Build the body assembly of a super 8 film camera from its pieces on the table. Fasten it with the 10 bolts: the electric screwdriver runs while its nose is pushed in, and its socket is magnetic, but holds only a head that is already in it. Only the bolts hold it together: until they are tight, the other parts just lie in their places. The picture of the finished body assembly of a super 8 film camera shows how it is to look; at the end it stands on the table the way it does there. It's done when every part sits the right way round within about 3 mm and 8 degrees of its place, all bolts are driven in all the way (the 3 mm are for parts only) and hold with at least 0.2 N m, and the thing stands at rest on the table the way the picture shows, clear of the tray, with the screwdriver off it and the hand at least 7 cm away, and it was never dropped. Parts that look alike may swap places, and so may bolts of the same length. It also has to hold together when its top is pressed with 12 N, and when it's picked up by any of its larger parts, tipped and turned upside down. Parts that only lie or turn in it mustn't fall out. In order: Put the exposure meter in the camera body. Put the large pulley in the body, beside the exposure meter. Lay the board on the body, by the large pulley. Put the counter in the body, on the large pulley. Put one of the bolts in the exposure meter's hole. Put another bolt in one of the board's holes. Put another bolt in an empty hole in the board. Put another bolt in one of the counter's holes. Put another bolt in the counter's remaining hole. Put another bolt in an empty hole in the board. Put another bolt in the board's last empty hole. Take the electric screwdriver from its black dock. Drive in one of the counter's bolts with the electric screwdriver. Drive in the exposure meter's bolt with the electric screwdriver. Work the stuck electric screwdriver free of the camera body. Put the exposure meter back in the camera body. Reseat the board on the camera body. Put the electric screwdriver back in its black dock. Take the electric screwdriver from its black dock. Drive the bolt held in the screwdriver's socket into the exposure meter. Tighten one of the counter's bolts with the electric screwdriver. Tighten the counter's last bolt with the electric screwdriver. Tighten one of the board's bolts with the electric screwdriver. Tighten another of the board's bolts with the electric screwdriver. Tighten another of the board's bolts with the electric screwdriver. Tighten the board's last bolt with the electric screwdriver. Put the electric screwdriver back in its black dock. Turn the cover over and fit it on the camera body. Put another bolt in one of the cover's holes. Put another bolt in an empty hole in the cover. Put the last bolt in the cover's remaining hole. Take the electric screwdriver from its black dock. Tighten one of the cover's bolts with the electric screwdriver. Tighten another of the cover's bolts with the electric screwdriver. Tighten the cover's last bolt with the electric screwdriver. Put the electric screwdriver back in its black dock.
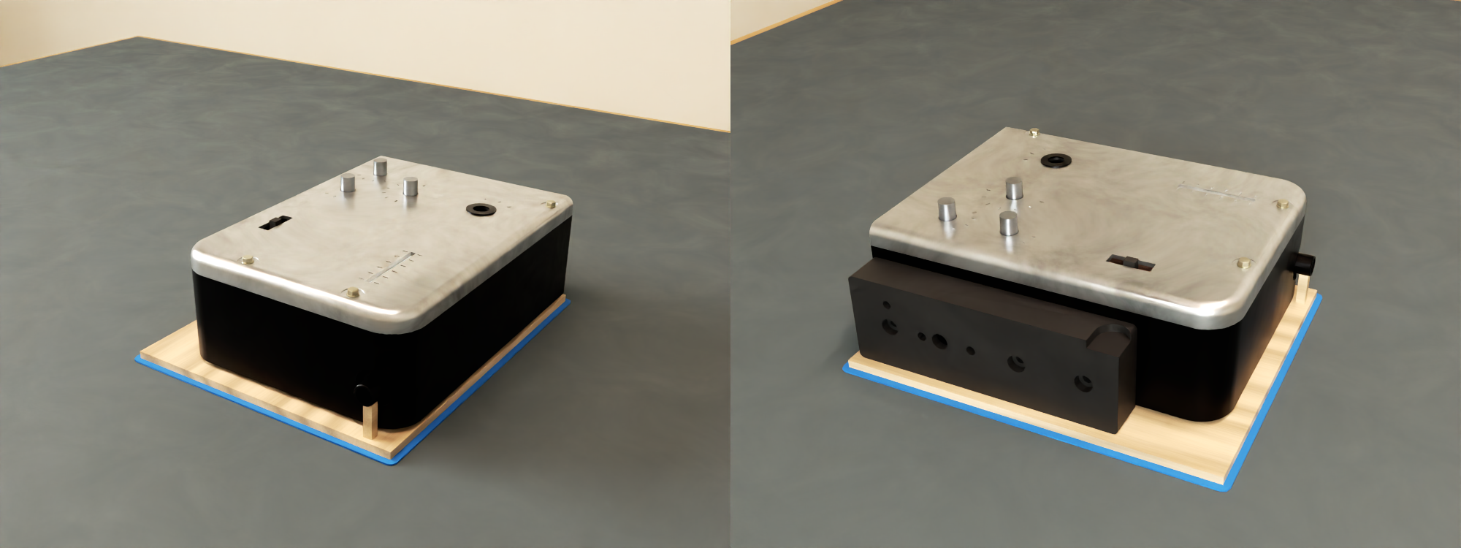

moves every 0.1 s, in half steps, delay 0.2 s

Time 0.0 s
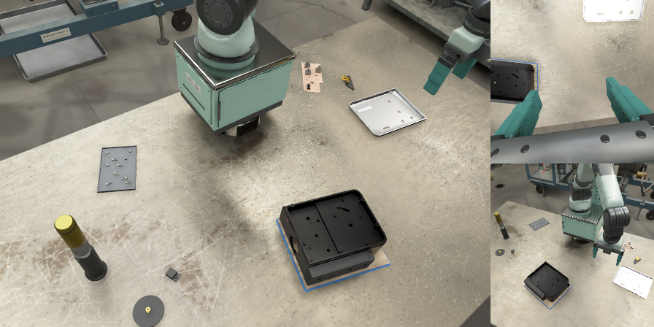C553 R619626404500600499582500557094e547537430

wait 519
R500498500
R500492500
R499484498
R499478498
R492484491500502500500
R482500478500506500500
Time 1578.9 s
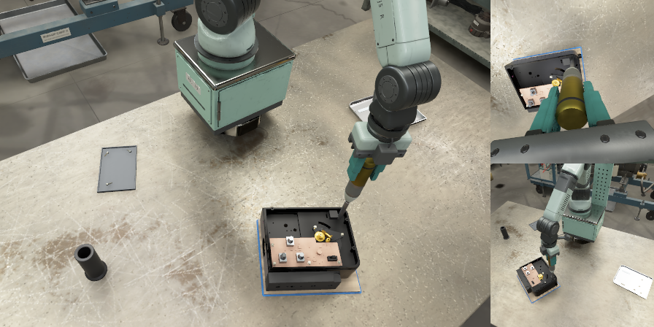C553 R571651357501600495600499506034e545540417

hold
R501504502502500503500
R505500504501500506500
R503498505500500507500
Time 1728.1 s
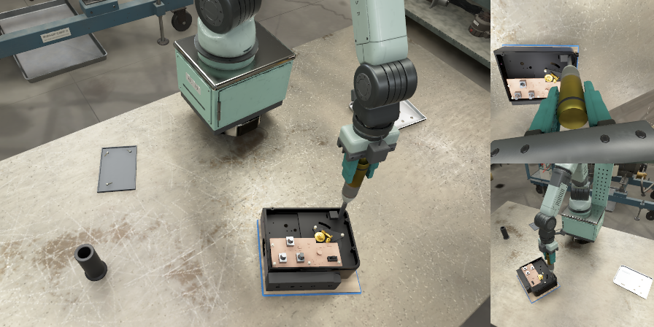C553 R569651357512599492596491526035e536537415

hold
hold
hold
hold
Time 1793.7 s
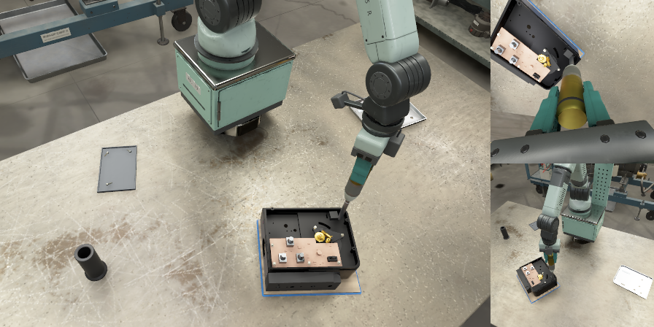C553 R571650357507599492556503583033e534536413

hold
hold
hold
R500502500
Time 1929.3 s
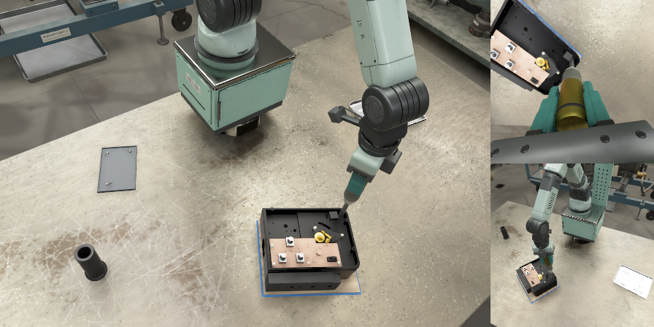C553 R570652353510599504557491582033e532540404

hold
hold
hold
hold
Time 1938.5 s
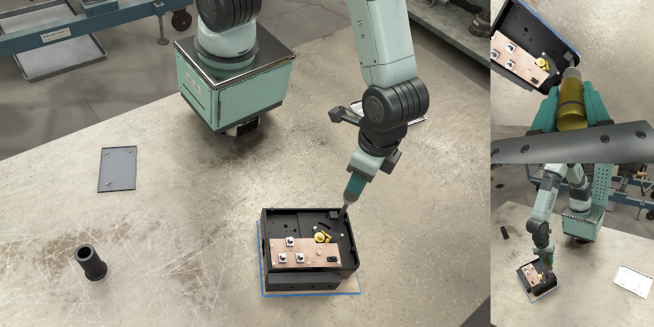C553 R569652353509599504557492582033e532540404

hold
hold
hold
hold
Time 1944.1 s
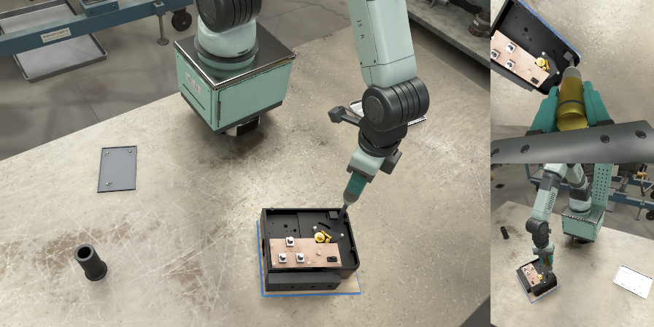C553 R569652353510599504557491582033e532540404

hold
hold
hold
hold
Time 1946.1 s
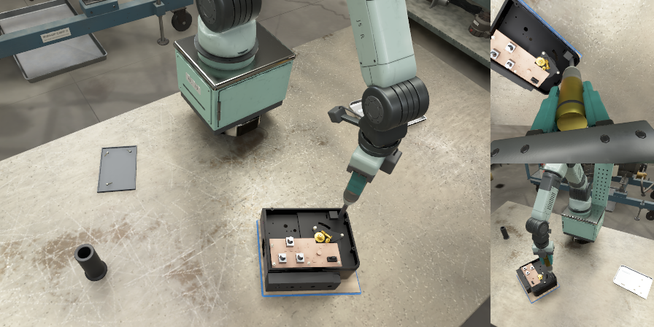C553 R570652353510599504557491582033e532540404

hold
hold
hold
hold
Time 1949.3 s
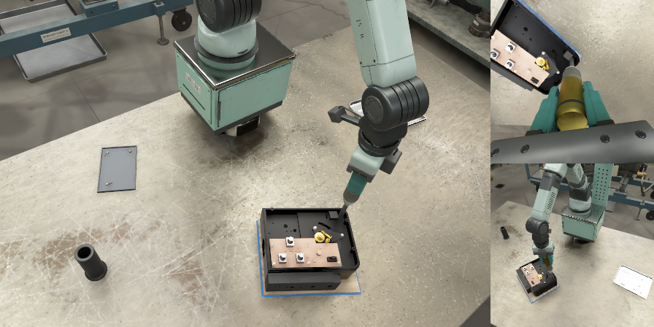C553 R569652353510599504557491582033e532540404

hold
hold
hold
hold
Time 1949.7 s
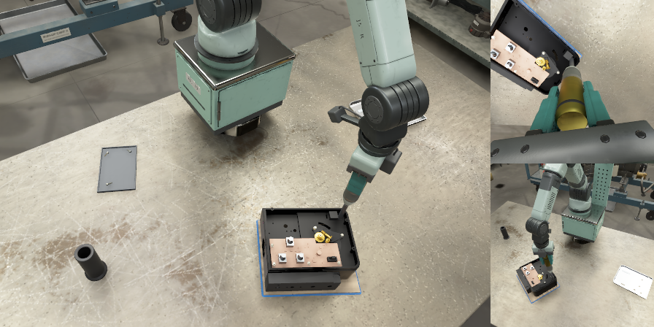C553 R570652353510599504557491582033e532540404

R498508501
R498506501
R498506501
R498506501
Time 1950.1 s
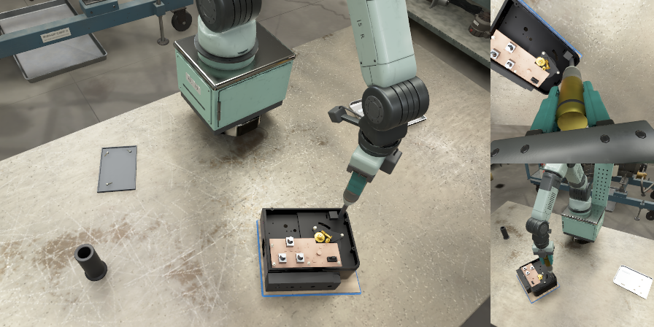C553 R570652353510599504557491582033e532540404

hold
hold
hold
hold
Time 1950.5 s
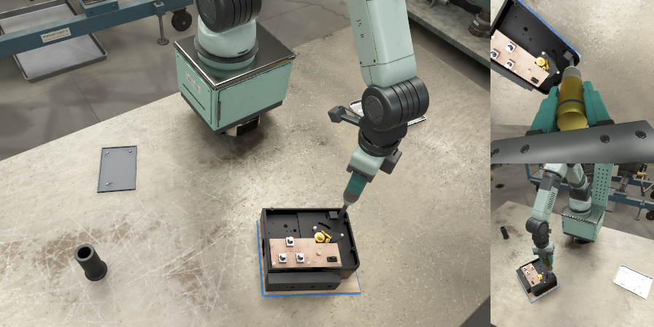C553 R570652353510599504557491582033e532540404

hold
hold
hold
hold
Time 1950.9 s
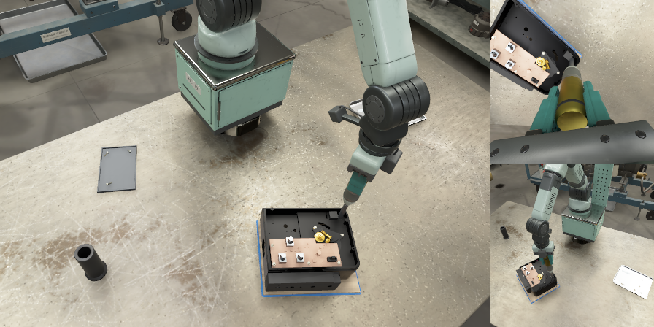C553 R570652353510599504557491582032e532540404

hold
hold
hold
hold
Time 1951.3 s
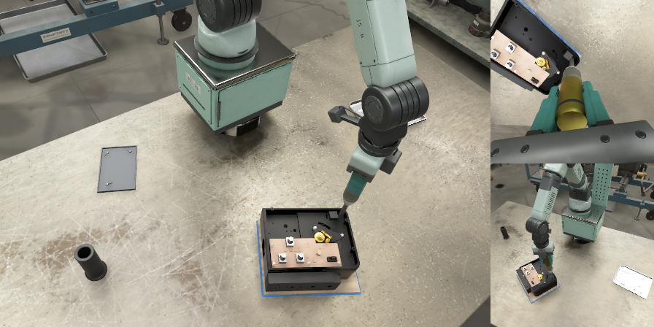C553 R570652353510599504557492582033e532540404

hold
hold
hold
hold
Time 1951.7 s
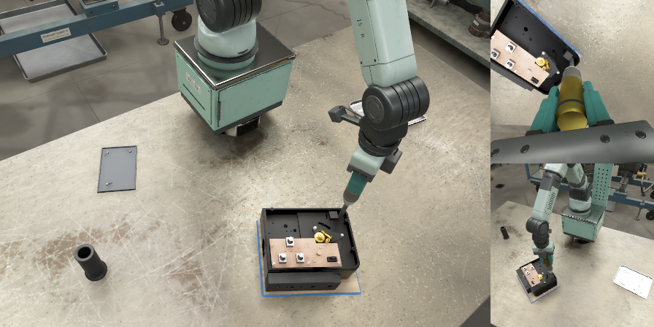C553 R570652353510599504557491582033e532540404

hold
hold
hold
hold
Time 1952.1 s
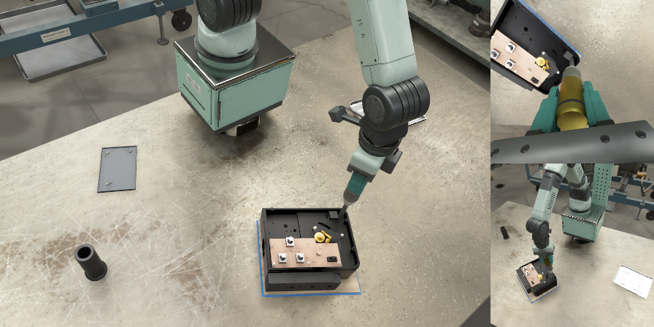C553 R570652353510599504557491582033e532540404

hold
hold
hold
hold
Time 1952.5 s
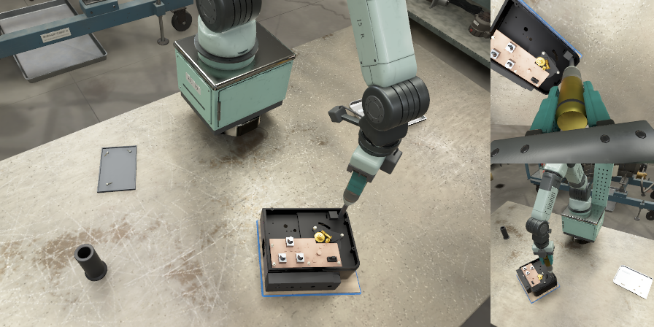C553 R570652353510599504557491582033e532540404

hold
hold
hold
hold
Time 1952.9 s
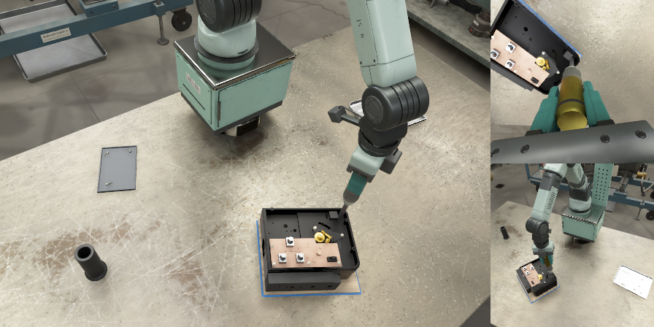C553 R570652353510599504557491582033e532540404

hold
hold
hold
hold
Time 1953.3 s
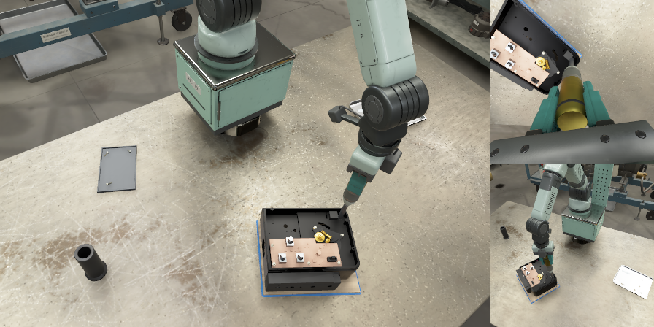C553 R570652353510599503557491582033e532540404

hold
hold
hold
R498508501
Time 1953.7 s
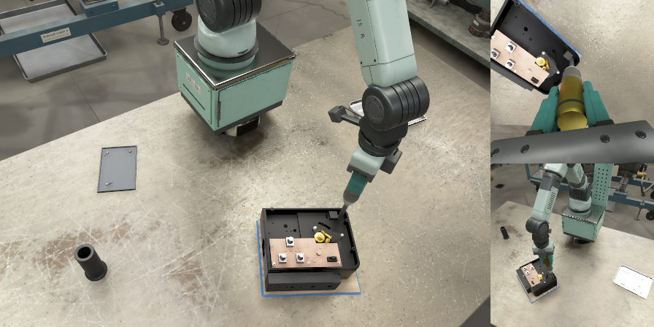C553 R569652353510599504557491582033e532540404

R498506501
hold
hold
hold
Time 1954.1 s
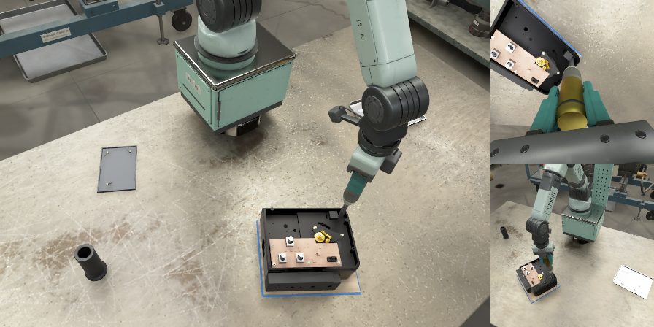C553 R570652353510599504557491582033e532540404

hold
hold
hold
R498508501
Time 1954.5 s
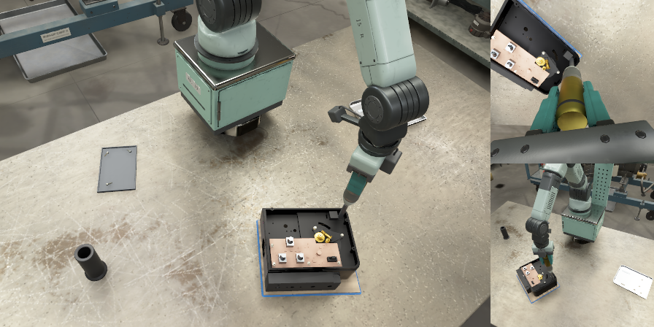C553 R570652353510599504557491582033e532540404

R498506501
R498506501e513504502
hold
hold
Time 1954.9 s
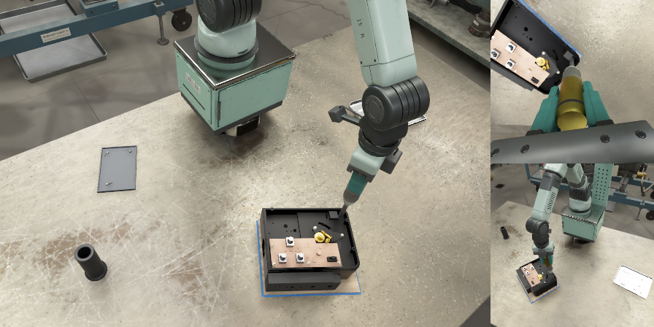C553 R570652353510599503557492582033e532540404

hold
hold
hold
hold
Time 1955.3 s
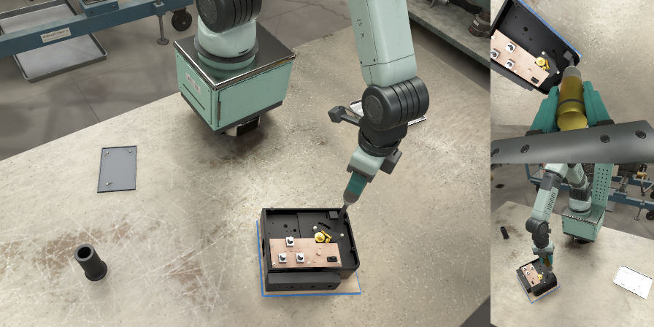C553 R570652353510599504557491582033e533540405

R498504501501500502500
R497500502502500499500
R497496502
R499498503502498499500
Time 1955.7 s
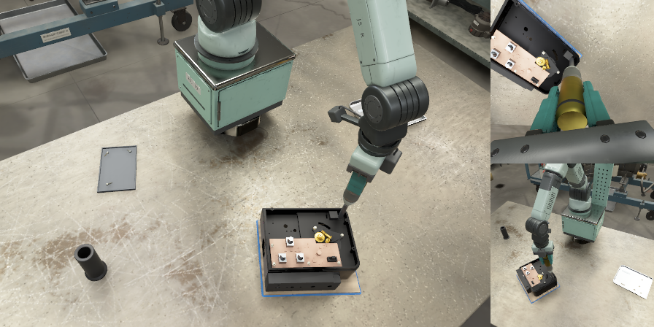C553 R569651353511599504557491581033e532540405

R499498503502500499500
R499500503
R501498502
R500498500
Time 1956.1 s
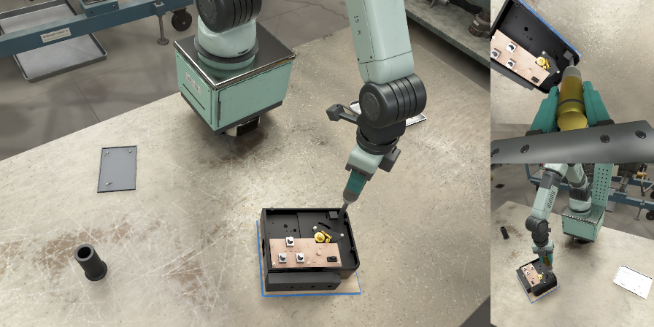C553 R569651353511599503557491582033e532539405

hold
hold
hold
hold
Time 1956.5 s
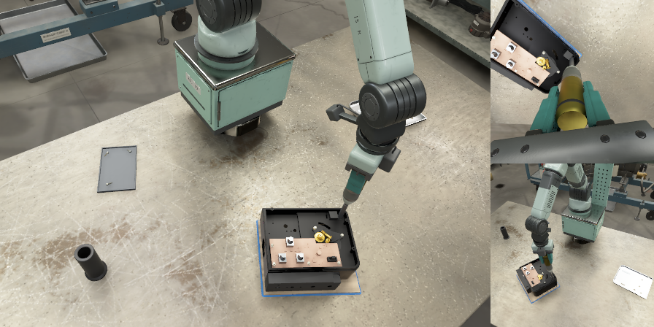C553 R569651353511599503557491582033e532539405

hold
R500500500
R501498502
R498500501
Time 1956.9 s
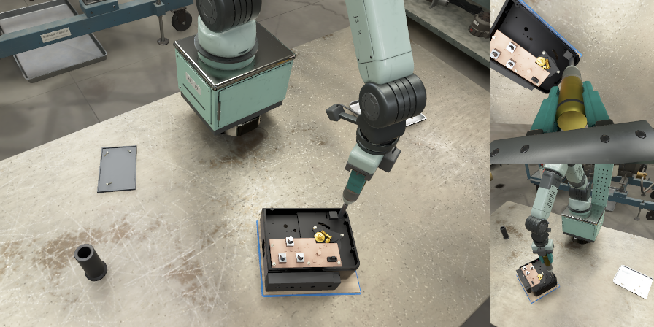C553 R569651353511599503557491581033e532539405

hold
R500498500
hold
hold
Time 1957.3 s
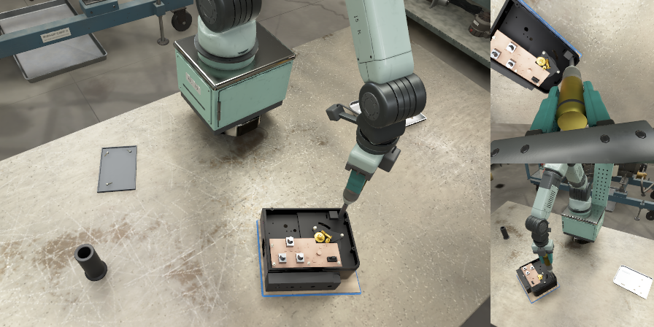C553 R569651353511599503557491581033e532539405

R503498501503500501500
R502498499506500501500
R498500497507500500500
R495500496506500499500
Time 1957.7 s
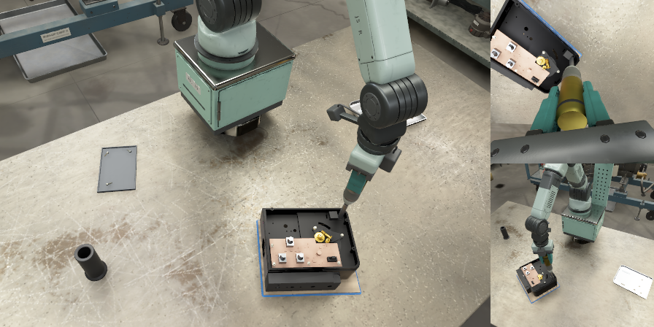C553 R569651353511599504557491581033e532540405

R495500496505500497500
R497500499
R503498501504500502500
R507498503501500506500
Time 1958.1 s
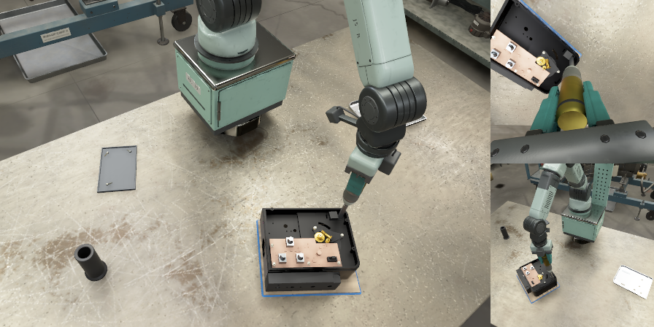C553 R569651352512599505557489581033e531540404

R508498505501500506500
R507498503501500506500
R507498503
hold
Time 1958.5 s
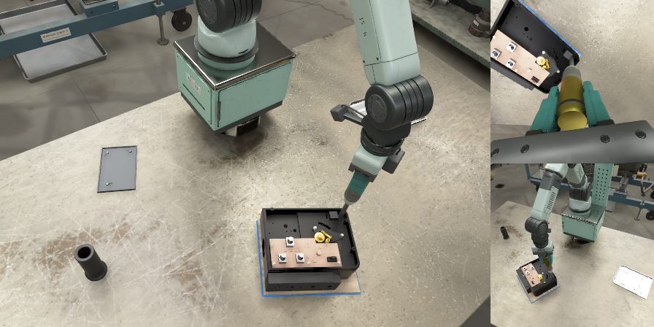C553 R570650353509600504558491581033e533540405

R497498499504500500500
R492500498504498495500
R489500497506500494500
R492500498504500495500
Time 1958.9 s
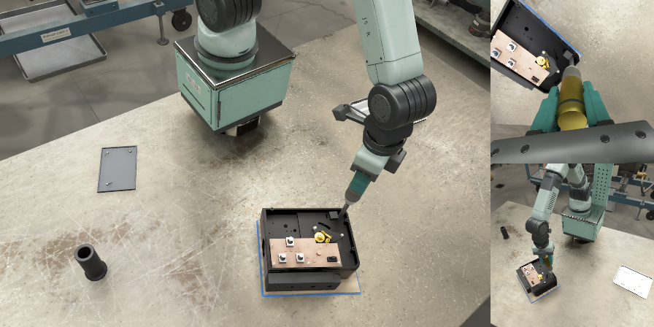C553 R570650352509599505557491581033e534541405

R494500499
R497500499504500500500
R502500499503500501500
R506498501500500504500
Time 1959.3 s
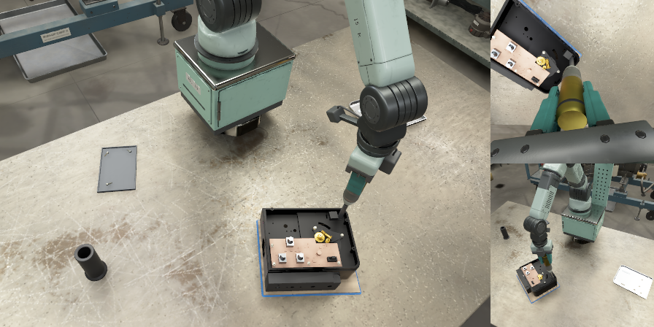C553 R569650352512599505557489581033e531540404

R508498502501500506500
R507498503501500506500
R505498504
hold
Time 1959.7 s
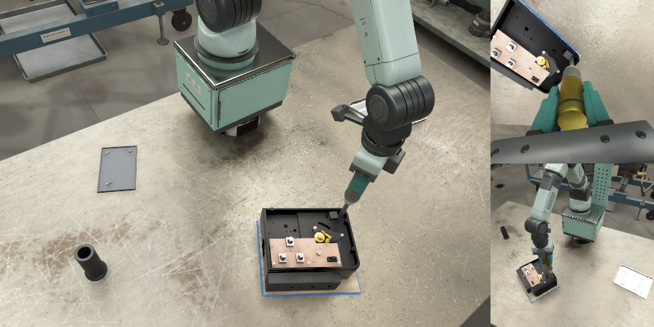C553 R570650352509599505558491581033e533540404

R497500499504498500500
R493500497505498497500
R494500499
hold
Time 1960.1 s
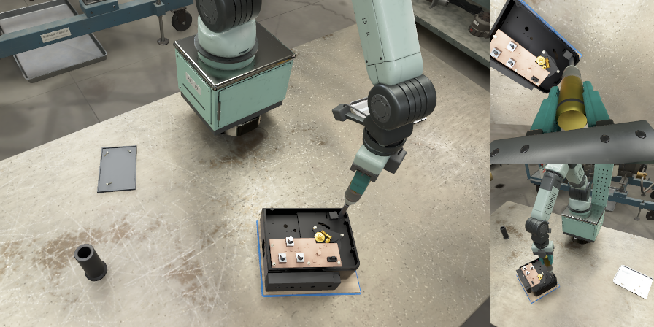C553 R570650352509600505557491582033e534541405

hold
hold
hold
hold
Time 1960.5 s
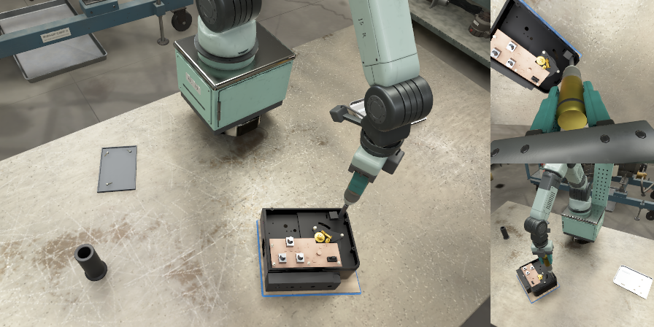C553 R570650352510599505557490582033e533540404

hold
hold
hold
hold
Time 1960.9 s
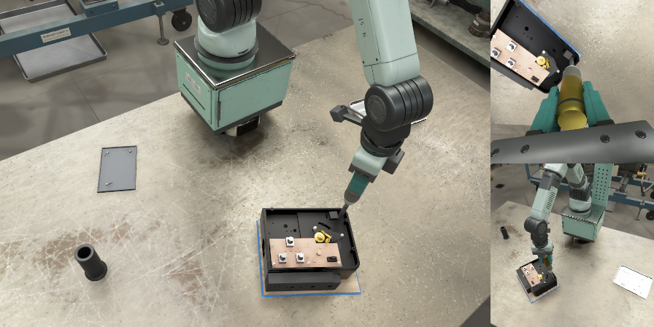C553 R570650352510599505557490582033e533540404

R500500500506500501500
R499498498
R498498497506500499500
R494498494510500496500
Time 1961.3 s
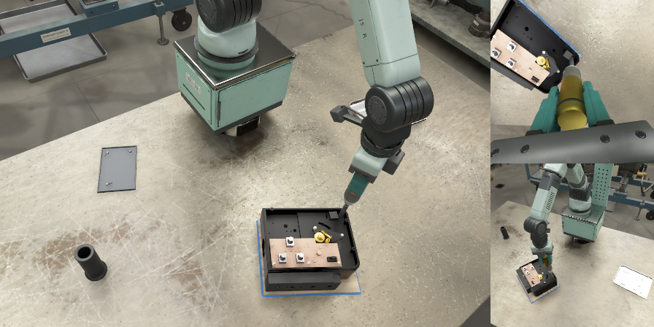C553 R570650352510599506557490581033e533541404

R494498494
R496500498505500497500
R500498500504500500500
R506498501504500502500
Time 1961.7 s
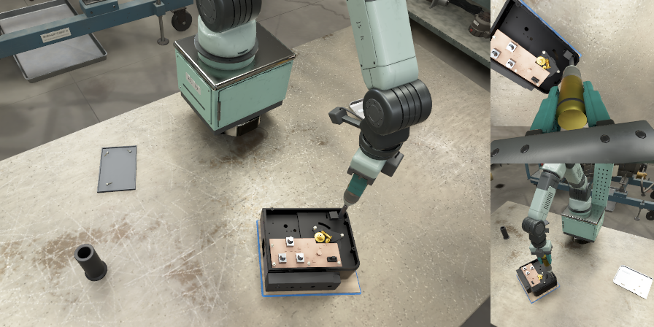C553 R569650351511599507557488581033e532541403

R509498504503500505500
R509498504501500506500
R507498503
R501500502503500501500
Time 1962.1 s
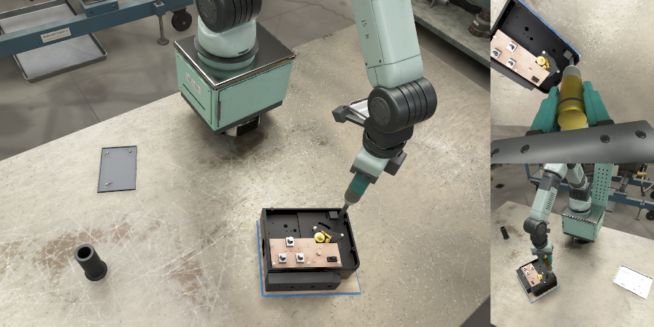C553 R570650352508600506557491581033e533541404

R497498499503500498500
R493498497507500496500
R492502495506500494500
R493500497506500494500
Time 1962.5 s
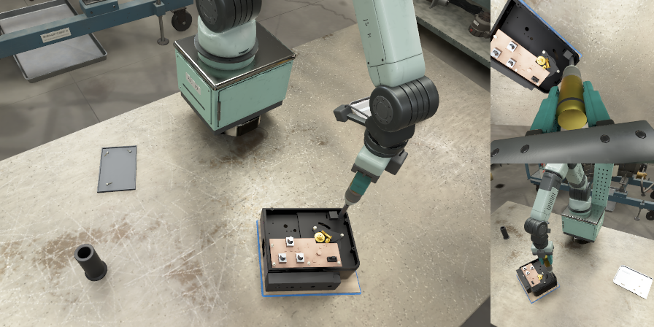C553 R570650352509599506557490581033e533541404

R495500496507500496500
R497502499
R500500500504500500500
R507498503502500503500
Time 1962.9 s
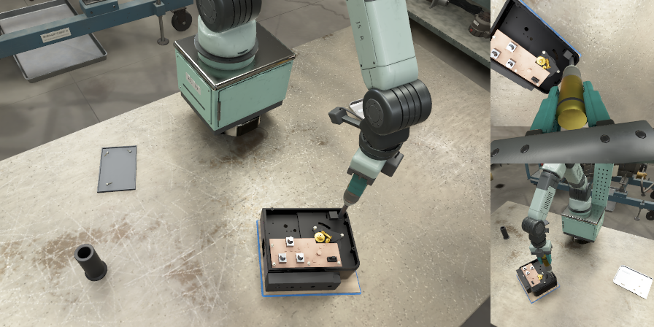C553 R569650351511599507557488581033e532541403

R508498505501500506500
R509500506501500506500
R505498504502500503500
hold
